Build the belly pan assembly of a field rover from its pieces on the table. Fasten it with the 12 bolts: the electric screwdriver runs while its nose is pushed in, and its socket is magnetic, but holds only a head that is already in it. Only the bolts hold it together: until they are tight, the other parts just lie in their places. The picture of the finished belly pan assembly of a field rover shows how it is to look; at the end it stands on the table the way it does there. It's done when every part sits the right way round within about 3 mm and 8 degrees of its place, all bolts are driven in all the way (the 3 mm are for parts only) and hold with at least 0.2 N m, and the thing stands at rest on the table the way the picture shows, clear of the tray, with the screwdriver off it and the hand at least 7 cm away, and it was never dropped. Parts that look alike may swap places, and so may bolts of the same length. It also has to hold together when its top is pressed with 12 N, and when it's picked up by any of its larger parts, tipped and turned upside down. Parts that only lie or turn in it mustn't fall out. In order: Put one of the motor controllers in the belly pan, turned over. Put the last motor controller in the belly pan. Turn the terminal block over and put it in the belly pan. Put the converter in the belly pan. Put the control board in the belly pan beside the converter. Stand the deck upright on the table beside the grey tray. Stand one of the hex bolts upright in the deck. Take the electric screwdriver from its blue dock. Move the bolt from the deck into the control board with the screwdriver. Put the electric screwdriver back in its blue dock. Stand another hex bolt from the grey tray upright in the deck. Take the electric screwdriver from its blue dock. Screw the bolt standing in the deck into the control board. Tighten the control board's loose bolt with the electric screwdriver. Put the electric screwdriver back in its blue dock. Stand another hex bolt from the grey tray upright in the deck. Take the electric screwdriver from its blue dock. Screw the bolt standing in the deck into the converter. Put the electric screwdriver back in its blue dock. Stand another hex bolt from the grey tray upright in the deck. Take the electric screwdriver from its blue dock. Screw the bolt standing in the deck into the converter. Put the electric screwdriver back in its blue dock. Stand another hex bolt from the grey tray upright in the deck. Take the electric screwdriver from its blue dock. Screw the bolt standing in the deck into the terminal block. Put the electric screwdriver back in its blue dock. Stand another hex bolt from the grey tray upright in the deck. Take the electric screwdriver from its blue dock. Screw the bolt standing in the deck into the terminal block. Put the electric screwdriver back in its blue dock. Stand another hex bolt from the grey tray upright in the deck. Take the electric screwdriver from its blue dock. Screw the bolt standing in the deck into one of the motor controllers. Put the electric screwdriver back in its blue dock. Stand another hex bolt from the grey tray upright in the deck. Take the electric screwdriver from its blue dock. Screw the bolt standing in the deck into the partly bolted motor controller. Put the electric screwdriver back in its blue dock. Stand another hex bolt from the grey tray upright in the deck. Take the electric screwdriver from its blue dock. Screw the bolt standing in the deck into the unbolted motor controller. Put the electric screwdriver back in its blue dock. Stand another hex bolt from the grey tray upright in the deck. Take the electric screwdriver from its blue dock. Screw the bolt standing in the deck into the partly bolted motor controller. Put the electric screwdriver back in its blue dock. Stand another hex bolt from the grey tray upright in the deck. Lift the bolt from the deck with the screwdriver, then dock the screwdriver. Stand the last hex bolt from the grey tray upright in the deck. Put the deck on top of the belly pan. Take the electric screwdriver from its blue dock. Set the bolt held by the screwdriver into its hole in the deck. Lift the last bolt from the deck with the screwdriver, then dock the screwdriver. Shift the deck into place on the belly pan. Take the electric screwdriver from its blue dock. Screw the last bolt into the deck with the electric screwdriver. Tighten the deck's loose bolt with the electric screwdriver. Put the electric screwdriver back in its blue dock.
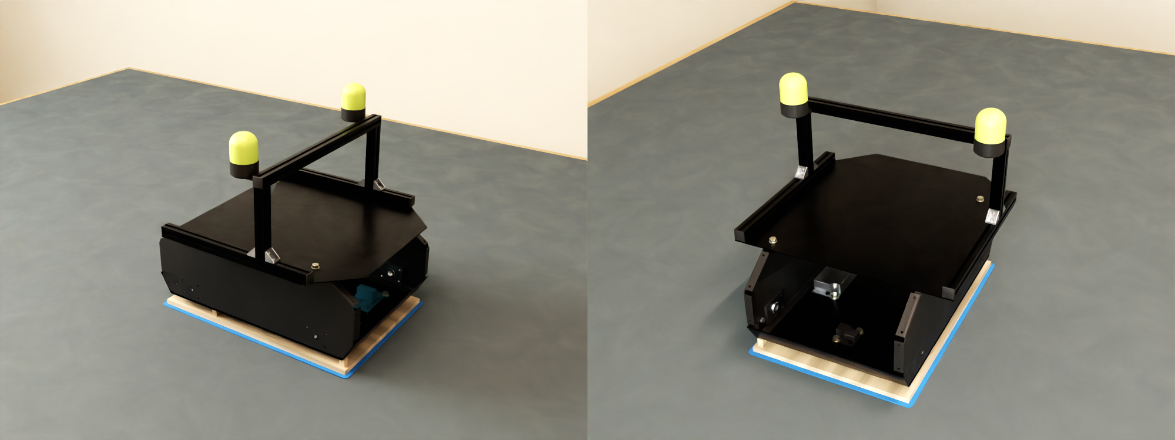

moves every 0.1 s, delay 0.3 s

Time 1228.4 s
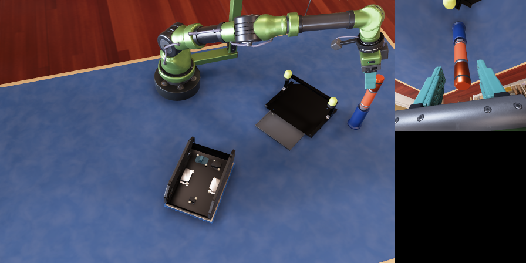C555 R627716448531595495511501599055e534674456

R464528504499471506500
R463528503498471506500
R463528503498471505495
R462529503497471505500
R462530503496471505500
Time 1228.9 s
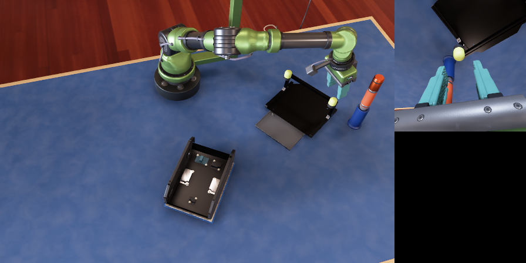C555 R607732450520598508457501590044e519673443

R463528502496471504500e483504489
R463527501496471504495
R463527502495471504500
R464527502495471503500
R466526501495473502500e485502493
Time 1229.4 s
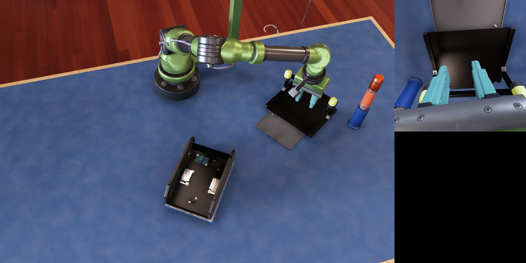C555 R587748452507599509416501554034e509673436

R469524501495476501500
R477518501497482501500
R486511500498488501503
R493505500
hold
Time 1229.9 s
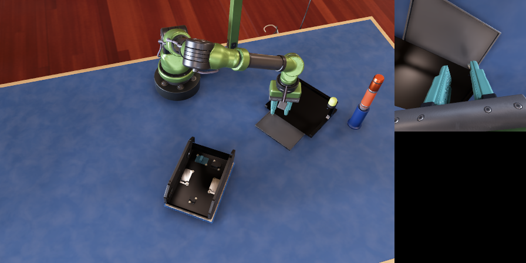C555 R568762453501600501400501506034e500674432

R500500500500500500500
R500500500500500500494
hold
hold
hold
hold
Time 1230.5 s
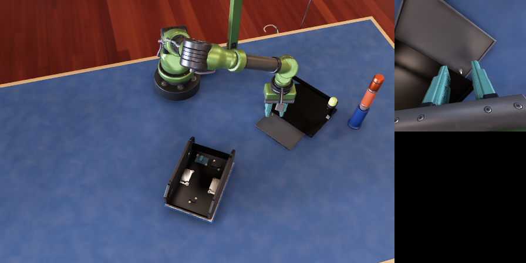C555 R566764453500600500400500498037e498673432

hold
hold
hold
hold
hold
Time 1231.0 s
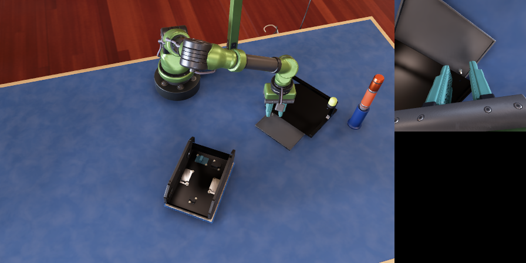C555 R566764453500600500400500499031e498673432

hold
hold
hold
hold
hold
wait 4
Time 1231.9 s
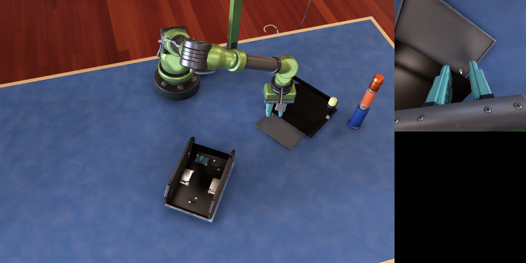C555 R566764453500600500400500499031e498673432

hold
hold
hold
hold
hold
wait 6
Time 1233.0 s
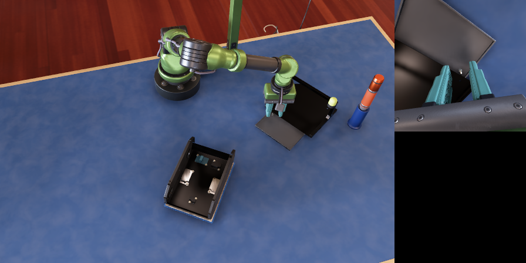C555 R566764453500600500400500499031e498673432

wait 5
R500500500500505500500
R500500502500517500500
R499500503500528500500e501499501
R499500504500536500500
R499500504500538500500
R499500504500534500500
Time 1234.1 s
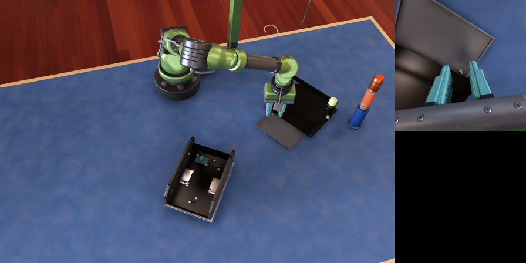C555 R566764453500600500401500510031e499673432

R499500503500525500500e501499501
R500500501500512500500
hold
hold
hold
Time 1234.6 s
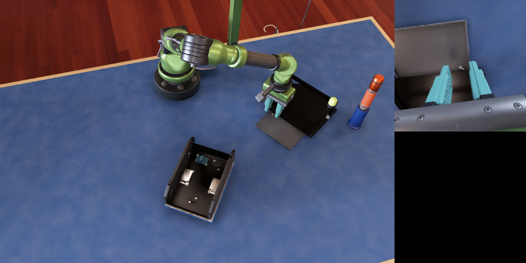C555 R565764455500600500425500566031e499671433

hold
hold
hold
hold
hold
hold
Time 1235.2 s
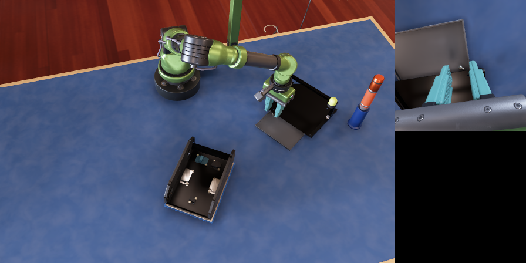C555 R565764455500600500426500568031e499671433

hold
hold
hold
hold
hold
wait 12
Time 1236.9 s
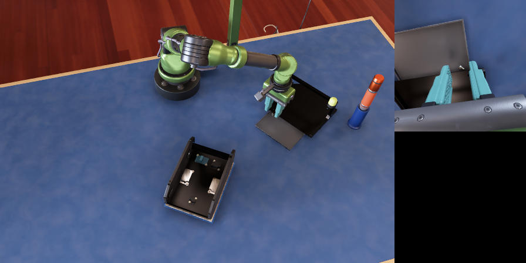C555 R565764455500600500426500568031e499671433

hold
hold
hold
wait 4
R500499501
hold
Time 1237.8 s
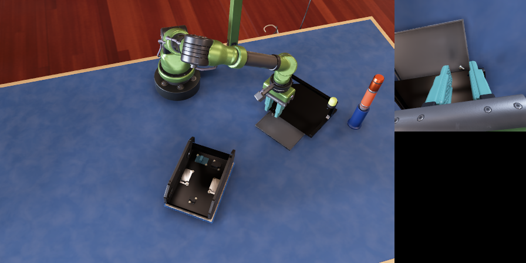C555 R565764455500600500426500568031e499671433

hold
hold
hold
hold
hold
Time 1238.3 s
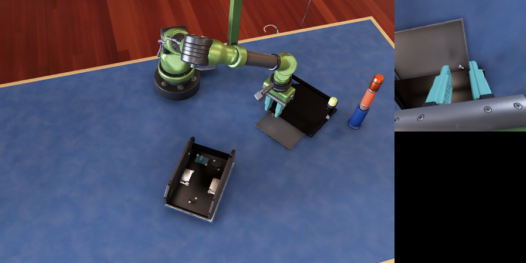C555 R565763455500600500426500568031e499671433

hold
hold
hold
hold
hold
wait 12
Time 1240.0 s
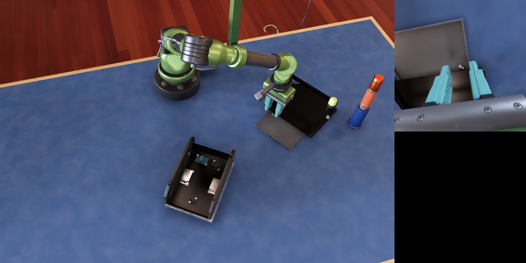C555 R565763455500600500426500568031e499671433

hold
hold
hold
hold
hold
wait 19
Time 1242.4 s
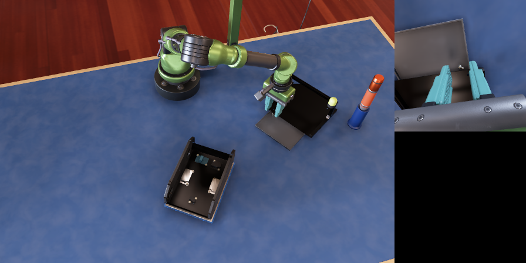C555 R565763455500600500426500568031e499671433

hold
hold
hold
hold
hold
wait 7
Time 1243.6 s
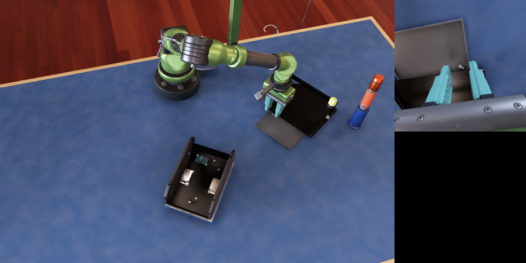C555 R565763455500600500426500568031e499671433

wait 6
R500500499500498500500
R500500498500487500500
R501500498500474500500
R502500497500465500500
R502500496500461500500e499506496
R501500496500464500500
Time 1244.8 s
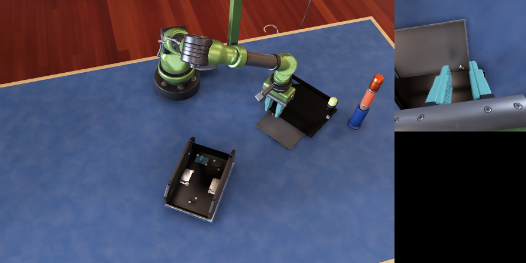C555 R565763455500600500421500561031e499671433

R501500497500471500500
R501500498500484500500
hold
hold
hold
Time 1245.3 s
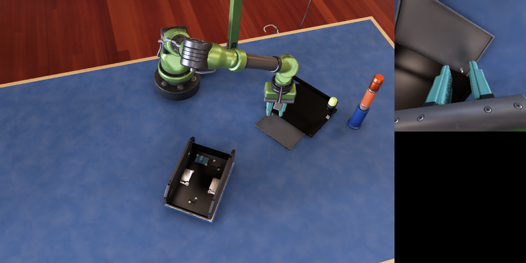C555 R566763453500600500400500501031e499673432

hold
hold
hold
hold
hold
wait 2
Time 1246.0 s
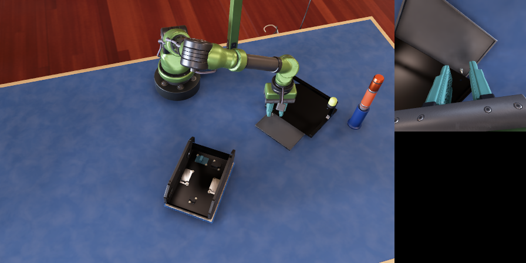C555 R566763453500600500400500497031e499673432

hold
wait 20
R500500500500500500492
hold
hold
hold
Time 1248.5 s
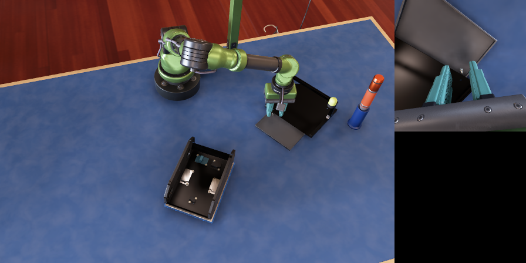C555 R566763453500600500400500498031e499673432

hold
R500500500500500500492
hold
R500500500500500500496
hold
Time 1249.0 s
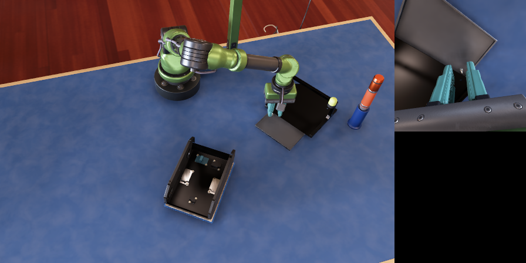C555 R566763453500600500400500498017e499673432

R501502498500499500500
R501505496
R501508495500498500500
R500509495500498500500
R500509496
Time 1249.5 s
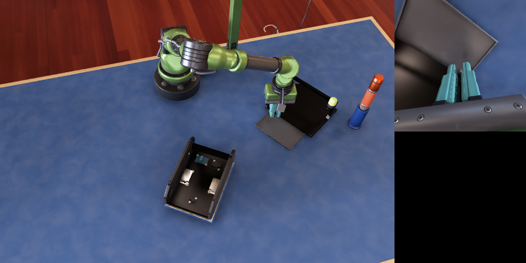C555 R566764452500600500400500497011e499674432

R500508498500499500500
R500506500
R500504501
hold
R500501502
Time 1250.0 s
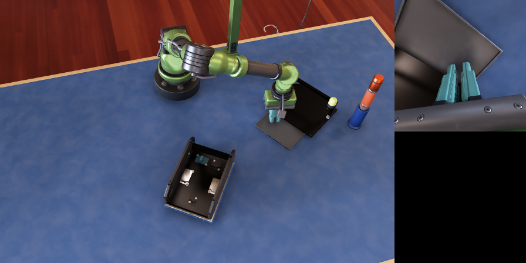C555 R566769450500600500400500494011e500676430

R500500502
R500500502e500502498
R500500502
R500500502
R500500503
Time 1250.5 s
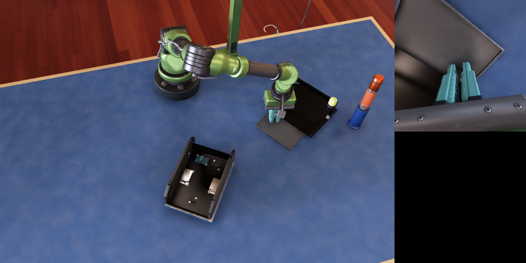C555 R566769451500600500400500494011e501676430

R500501503
R500501503
hold
R500500501
R500500501500500500496
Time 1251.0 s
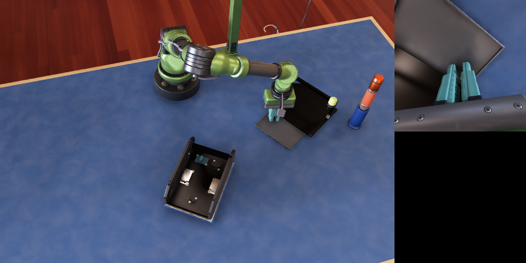C555 R566770452500600500400500494011e501677430

hold
R500500500500500500496
hold
hold
R500500500500500500497
hold
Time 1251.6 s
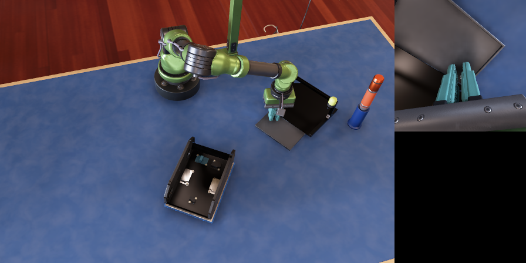C555 R566770453500600500400500494011e501677430

hold
hold
hold
hold
hold
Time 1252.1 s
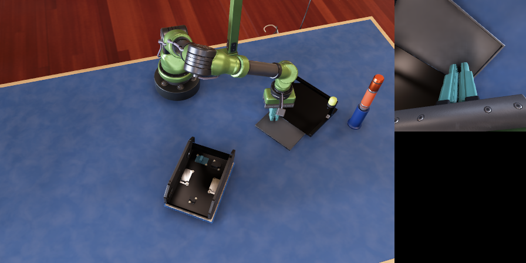C555 R566770453500600500400500494006e501677430

hold
hold
hold
hold
hold
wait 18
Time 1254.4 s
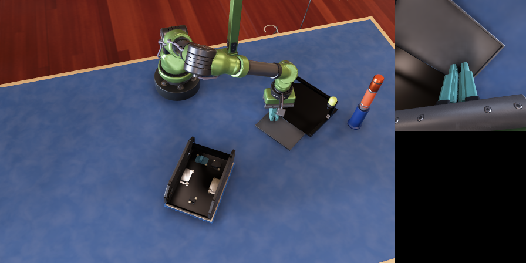C555 R566770453500600500400500494006e501677430

hold
hold
hold
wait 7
R500497500
R500493500499501500500
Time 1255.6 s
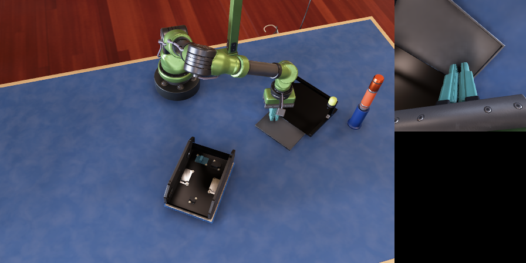C555 R566770453500600500400500494006e501677430

R500485499497505500500
R500477499495511500500
R501471499491519501500e500478517
R501468499487528502500
R500470500485533504500
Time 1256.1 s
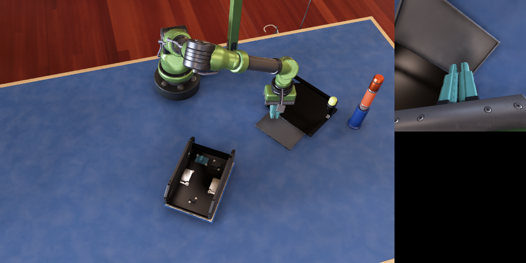C555 R566765453500600497400500500006e501674432

R499476500485535506500
R499482501486535508500e528493524
R498486502487535511500
R497491503488535513500
R497494505490535514500
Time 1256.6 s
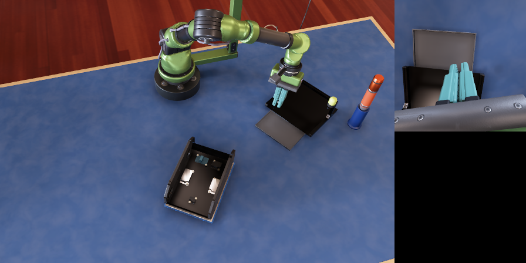C555 R566750452484596476416500554006e507662445

R497497506492536515500e533520508
R497500507494536516500
R498504508496535517500
R499508509498535517500
R500512510501536517500
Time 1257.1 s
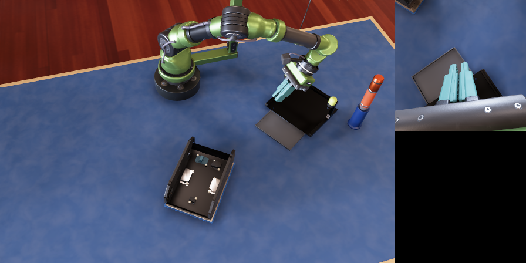C555 R565746455445582483470499595006e525666454

R501517511503536516500e515538486
R502522512505534515500
R502524510507532514500
R502522507507526511500
R502517505505518507500
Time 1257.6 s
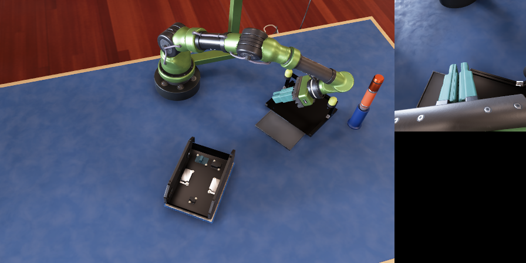C555 R565752460425559530537500593006e538684452

R502511503503511504500
hold
hold
hold
hold
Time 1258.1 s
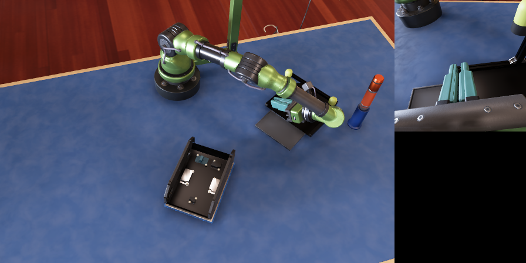C555 R566761464434543561568500573006e538699444

hold
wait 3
R499501500
R498503501
R498505502
R499505501
